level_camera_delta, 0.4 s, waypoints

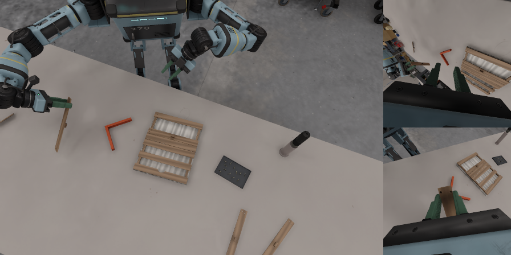R -475 833 495, 69 67 27, 63 -37 -68, 29. L -67 808 643, -66 71 -24, 73 53 -42, 32. Base. Camera 1811, 4 90 43, 100 -5 0

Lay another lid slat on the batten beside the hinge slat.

R593460511551522470471 L477514493499500503503 B500500500
